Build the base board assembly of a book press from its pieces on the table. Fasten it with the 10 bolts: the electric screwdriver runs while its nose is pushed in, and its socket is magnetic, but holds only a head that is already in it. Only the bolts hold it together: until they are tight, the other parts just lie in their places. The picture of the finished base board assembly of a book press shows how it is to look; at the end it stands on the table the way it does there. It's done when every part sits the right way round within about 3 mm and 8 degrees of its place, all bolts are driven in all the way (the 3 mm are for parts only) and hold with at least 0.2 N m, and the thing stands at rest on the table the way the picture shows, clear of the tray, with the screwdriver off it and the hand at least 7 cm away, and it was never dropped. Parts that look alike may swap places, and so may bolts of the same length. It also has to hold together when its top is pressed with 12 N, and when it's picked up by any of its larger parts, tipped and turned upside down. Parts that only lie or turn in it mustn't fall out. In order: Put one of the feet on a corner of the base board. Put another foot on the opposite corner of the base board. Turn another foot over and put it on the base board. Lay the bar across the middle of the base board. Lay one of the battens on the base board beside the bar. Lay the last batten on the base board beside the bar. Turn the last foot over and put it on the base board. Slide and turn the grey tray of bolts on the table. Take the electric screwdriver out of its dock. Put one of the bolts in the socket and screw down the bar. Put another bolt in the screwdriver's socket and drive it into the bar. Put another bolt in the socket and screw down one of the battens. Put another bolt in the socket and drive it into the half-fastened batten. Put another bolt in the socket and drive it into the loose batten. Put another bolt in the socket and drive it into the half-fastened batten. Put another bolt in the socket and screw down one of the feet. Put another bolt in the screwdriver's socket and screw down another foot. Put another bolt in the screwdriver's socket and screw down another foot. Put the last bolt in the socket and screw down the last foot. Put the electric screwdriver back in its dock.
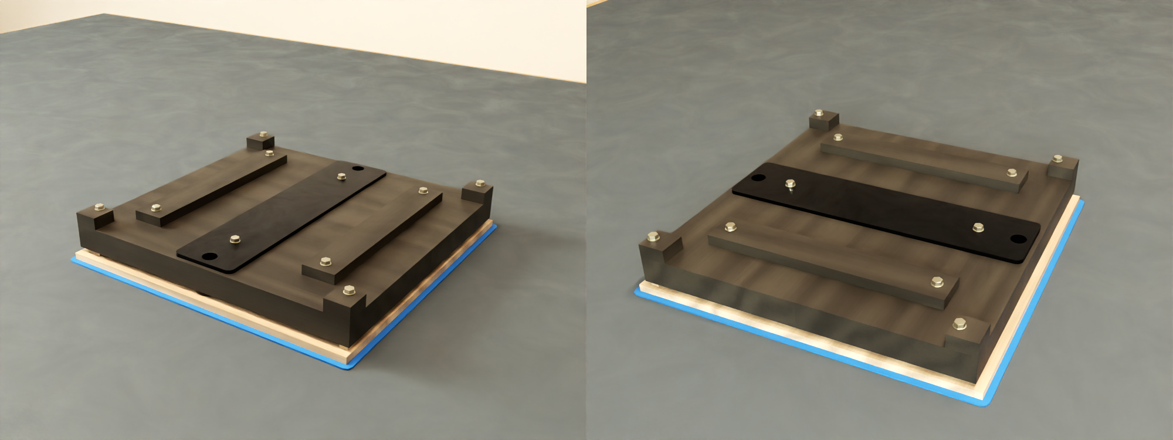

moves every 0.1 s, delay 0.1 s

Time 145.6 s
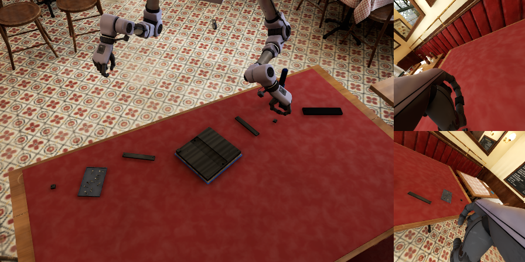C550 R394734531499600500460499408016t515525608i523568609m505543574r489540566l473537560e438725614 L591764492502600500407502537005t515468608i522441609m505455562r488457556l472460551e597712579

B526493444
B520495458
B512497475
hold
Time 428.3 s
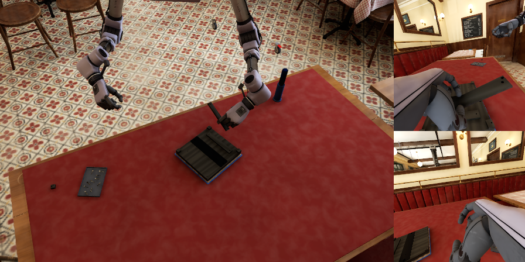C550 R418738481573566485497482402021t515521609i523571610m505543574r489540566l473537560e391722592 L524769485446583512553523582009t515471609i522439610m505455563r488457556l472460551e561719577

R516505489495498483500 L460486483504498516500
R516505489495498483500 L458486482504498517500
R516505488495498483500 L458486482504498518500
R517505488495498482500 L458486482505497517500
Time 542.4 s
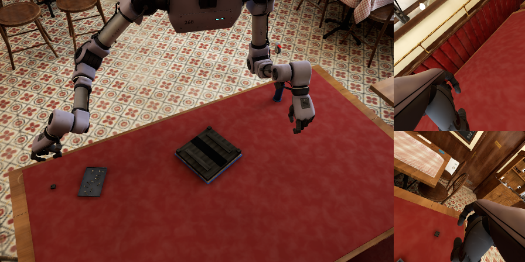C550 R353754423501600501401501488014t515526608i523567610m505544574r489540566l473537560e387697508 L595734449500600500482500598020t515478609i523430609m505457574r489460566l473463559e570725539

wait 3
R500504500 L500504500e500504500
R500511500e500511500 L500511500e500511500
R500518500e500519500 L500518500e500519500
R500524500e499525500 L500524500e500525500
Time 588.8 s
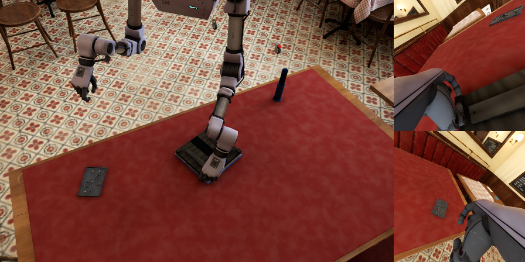C550 R383734492500600500467500406017t515524608i523569609m505543574r489540566l473538559e421725578 L511796427497600499557503582003t514466608i522440609m505455563r488457556l472460551e538724523

Lt500506501i501495500
Lt501510501i501494500m500501505r500502504l500502504
Lt501510501m500502507r500503506l501503505
Lt501509501m500502507r500503507l501502506
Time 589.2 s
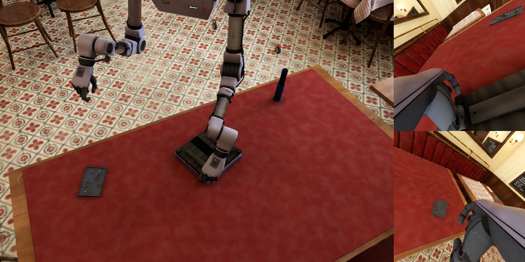C550 R383734492500600500467500406017t515524608i523569609m505543574r489540566l473538559e421725578 L511796427497600499557503582013t515473608i523434609m505456566r488458558l473461553e538724523

Lm500500506r500501506l500501504
Lm500499504l500500503
Lm500499503r500500502l500500502
Lt500501501r500500501
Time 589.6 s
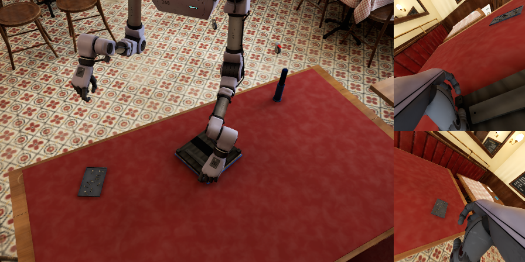C550 R383734492500600500467500406017t515524608i523569609m505543574r489540566l473538559e421725578 L511796427497600499557503582019t516478608i523432609m505457573r489460565l473463559e538724523

Lt500500501
Lt500499501
Lt500499500
Lt500499500
Lt500499501
Lt500498501
hold
hold
Lt500498501
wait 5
Lt500498500
hold
hold
hold
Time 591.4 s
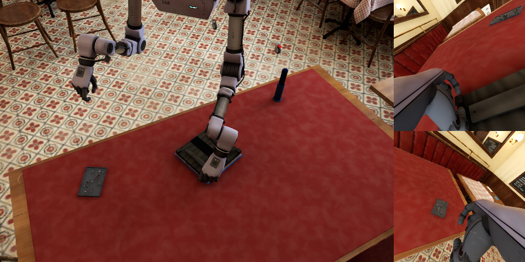C550 R384734492500600500467500406017t515524608i523569609m505543574r489540566l473538559e421725578 L511796428497600499557502582015t516475608i523432609m505457574r489460566l473463559e538724523

hold
hold
hold
hold
hold
hold
hold
hold
Lt499498500
hold
hold
hold
Lt500499500
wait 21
Lt501498501
hold
hold
hold
hold
Lt500498500
hold
hold
hold
hold
hold
hold
hold
Lt499499500
hold
hold
hold
hold
hold
hold
hold
Lt500499500
hold
hold
hold
hold
hold
hold
hold
hold
hold
hold
Lt501498500
hold
hold
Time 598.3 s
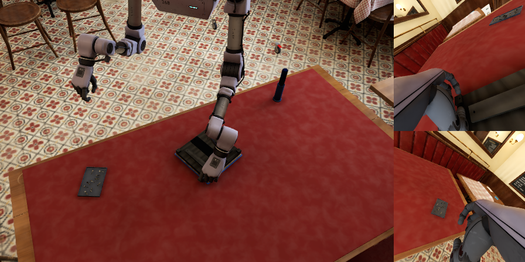C550 R383734492500600500467500406017t515524608i523569609m505543574r489540566l473538559e421725578 L511796428497600499557502582015t515475608i523432609m505457574r489460566l473463559e538724523

Lt500499501
Lt500500501
hold
hold
hold
Lt499501501
hold
Lt499502501
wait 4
Lt499502501
hold
hold
hold
Lt499502501
hold
Lt499503501
hold
hold
Lt500502501
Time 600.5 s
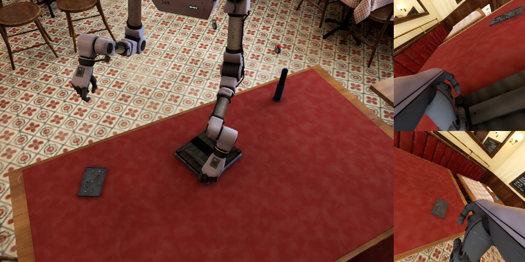C550 R383734492500600500467500406017t515524608i523569609m505543574r489540566l473538559e421725578 L511796427497600499556503582016t515475608i523432609m505457574r489460566l473463559e538724523

Lt500501501
hold
hold
Lt500501500
hold
hold
hold
hold
hold
Lt500501500
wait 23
R499500501500501500500t500498500i500502500 L500500500
R496501504500504500500t500495500i500504500 L500495500
R491503509501509499500 L500489500
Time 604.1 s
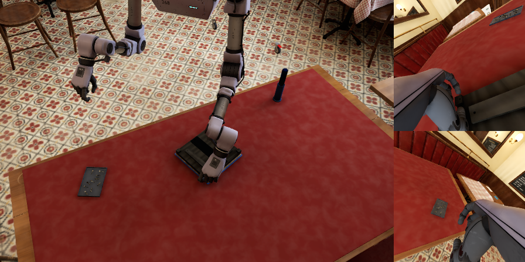C550 R383734492500600500466500406019t515523608i523570609m505543574r489540566l473538559e421725578 L511796427497600499557502582016t515476608i523432609m505457574r489460566l473463559e538724523

R484505515502515498500 L500484500
R478507520503520498500 L500479501t500499500
R473508524503524498500 L501471503500498500500
R471509525503526498500 L503464505500497500500
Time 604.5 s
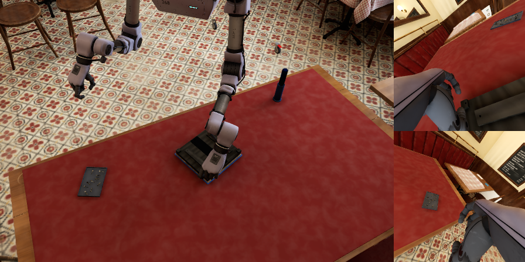C550 R376736499503600502444504417024t515519608i523573609m505543574r489540566l473538559e416725584 L511788428497600499556503583016t515476608i523432609m505457574r489460566l473463559e539724525

R471509526503527497500 L505460509501496500500
R472509526503527497500 L506458512501494499500
R472508525503526498500 L506459514501494499500
R471508526503527498500 L507457514501494500500
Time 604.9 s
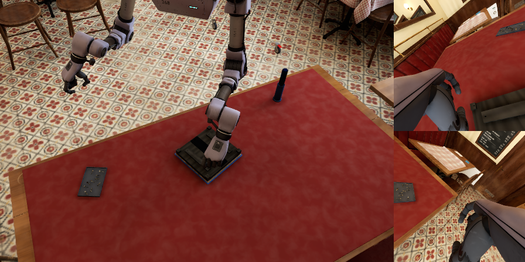C550 R365740509509600504419509442024t515519608i523573609m505543574r489540566l473538559e404721593 L513773431498600499551502586015t515475608i523432609m505457574r489460566l473463559e542725531

R472508526503526498500 L507458513501494500500
R472508525504526497500 L508460513501493499500
R471508526504527497500 L507459514501493499500
R471508526503527498500 L507459514501494499500
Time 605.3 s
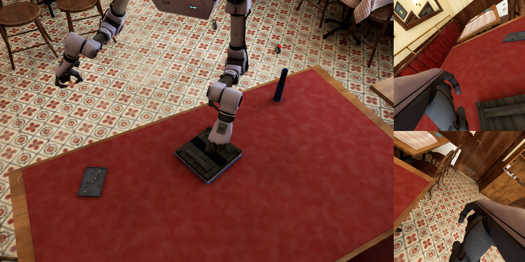C550 R351744522516599504403516484024t515519608i523573609m505543574r489540566l473538559e392714600 L517752438498600499541501591015t515475608i523432609m505457574r489460566l473463559e544726536

R474508524503524498500 L506464512501495499500
R478507521503521498500 L506469510501495499500
R484504515502515499500 L504477506
R489503510501510499500 L503485504501498500500
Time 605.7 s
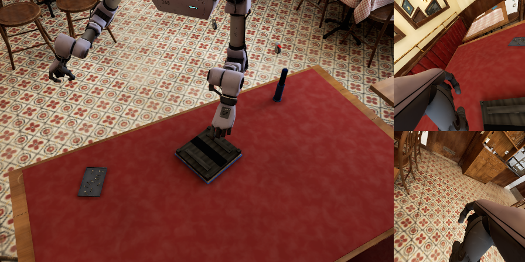C550 R341747531520598501404519518024t515519608i523573609m505543574r489540566l473538559e381705605 L519737443499600500534500594015t515475608i523432609m505457574r489460566l473463559e544726536

R495502506 L502493502
hold
R500500500500500500500
hold
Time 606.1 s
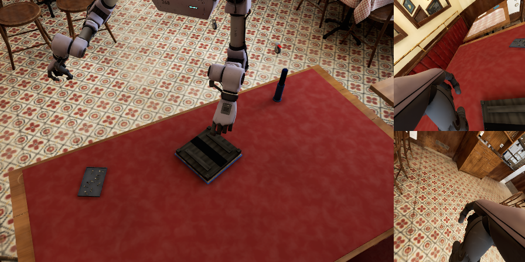C550 R339748534521598501405520524024t515519608i523573609m505543574r489540566l473538559e377702606 L520734444499600501533500594015t515475608i523432609m505457574r489460566l473463559e544725535

hold
hold
hold
B504503505
B514511516
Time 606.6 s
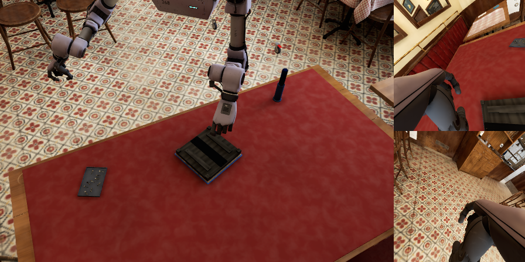C550 R339748533521598501405520524024t515519608i523573609m505543574r489540566l473538559e378702606 L520734444499600501533500594015t515475608i523432609m505457574r489460566l473463559e544725535

B526521530
B535530542
B540535550
B543537553
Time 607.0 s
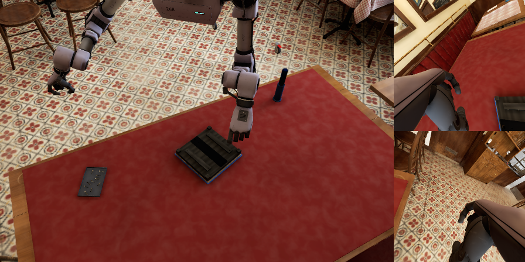C550 R349748504520598503403520515024t515519608i523573609m505543574r489540566l473538559e379702585 L538734433499600500523500597015t515475608i523432609m505457574r489460566l473463559e551725528

B541535550
B535529542
B526522532
B515512519
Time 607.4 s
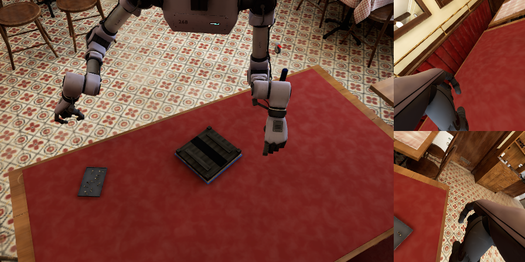C550 R367748468520598505402520502024t515519608i523573609m505543574r489540566l473538559e388702548 L564734422499600500511500599015t515475608i523432609m505457574r489460566l473463559e566725516

B507505509
B511504512
B524510525
B539517539
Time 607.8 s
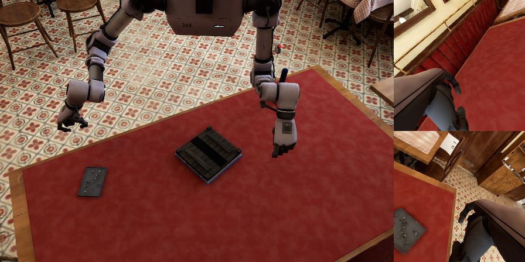C550 R374748454519598507402520497024t515519608i523573609m505543574r489540566l473538559e391702536 L573735420499600501505499600015t515475608i523432609m505457574r489460566l473463559e571725513

B547522547
B551524551
B551524551
B544521545
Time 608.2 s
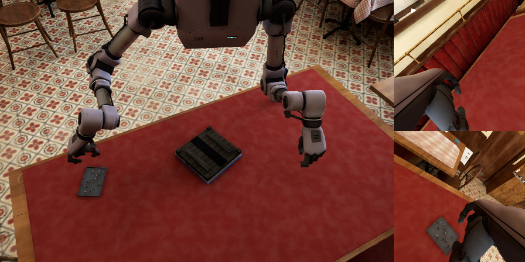C550 R396748414518598509404520482024t515519608i523573609m505543574r489540566l473538559e400702501 L599734409499600500490500600015t515475608i523432609m505457574r489460566l473463559e581725503

B535516535
B522510523
hold
hold
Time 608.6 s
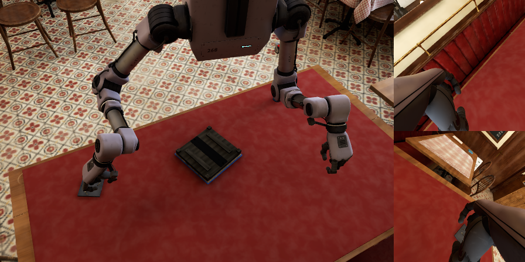C550 R414748390517598511406520473024t515519608i523573609m505543574r489540566l473538559e411702473 L616734404499600500481500598015t515475608i523432609m505457574r489460566l473463559e591725495

hold
hold
hold
hold
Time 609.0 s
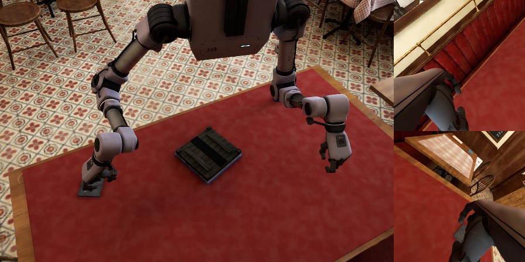C550 R413748391518598511406520474024t515519608i523573609m505543574r489540566l473538559e411702474 L615734405499600500481500598015t515475608i523432609m505457574r489460566l473463559e590725495

hold
hold
hold
hold
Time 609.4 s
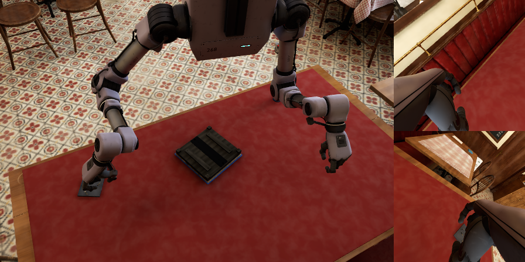C550 R413748391518598511406520474024t515519608i523573609m505543574r489540566l473538559e411702474 L615734405499600500481500598015t515475608i523432609m505457574r489460566l473463559e590725495

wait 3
R496505502500502501500
R491511504499504502500
R484520508499507503500
R477527511498510504500
